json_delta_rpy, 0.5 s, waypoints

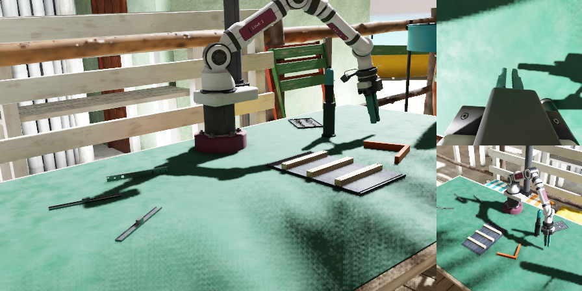R 253 466 50, 13 16 -98, 9 -98 -15, 12. Camera 1165 -850 396, -78 56 -26, 60 80 -5

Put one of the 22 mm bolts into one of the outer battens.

{"arm": {"position": {"x": -167.4, "y": 15.9, "z": -0.5}, "rotation": {"roll": -4.1, "pitch": -4.4, "yaw": 31.2}}}
